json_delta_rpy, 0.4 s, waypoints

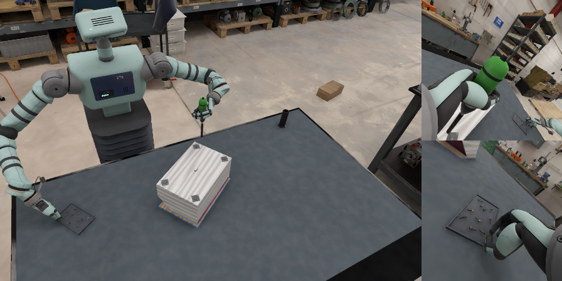R 443 -373 23, -10 18 -98, 89 45 -1, 0, tips 14 30 91, 15 49 92, 5 36 62. L 410 277 368, 0 -98 -22, -99 -2 11, 0, tips 13 -35 102, 18 -40 103, 4 -39 102. Base. Camera 1314 -112 1151, -64 34 -69, 42 90 5

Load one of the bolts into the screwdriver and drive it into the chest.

{"right": {"position": {"x": 5.2, "y": 15.0, "z": -19.8}, "rotation": {"roll": 0.2, "pitch": -0.4, "yaw": -5.9}, "thumb": {"thumb_x": 0.0, "thumb_y": -0.5, "thumb_z": 0.4}, "index": {"index_x": -0.1, "index_y": -0.3, "index_z": 0.1}, "middle": {"middle_x": -0.1, "middle_y": 0.3, "middle_z": -0.6}}, "left": {"position": {"x": -0.1, "y": -0.1, "z": 0.5}, "rotation": {"roll": 0.2, "pitch": 0.0, "yaw": 0.0}, "thumb": {"thumb_x": 5.7, "thumb_y": -15.1, "thumb_z": -6.1}, "index": {"index_x": -2.4, "index_y": 20.6, "index_z": -12.9}, "middle": {"middle_x": 0.2, "middle_y": 2.5, "middle_z": -1.5}}, "base": {"forward": 0.0, "left": -0.1, "turn_left": 0.0}}
